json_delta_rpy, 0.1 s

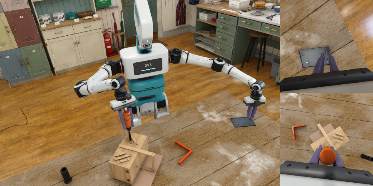R 537 -236 1044, 26 6 -96, 21 -98 0, 37. L 452 656 797, 0 0 -100, 19 98 0, 18. Base. Camera 1455 -338 1854, -82 16 -55, 25 97 -8

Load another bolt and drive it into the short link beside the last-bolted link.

{"right": {"position": {"x": 0.2, "y": 0.0, "z": -0.6}, "grip": 0.00}}
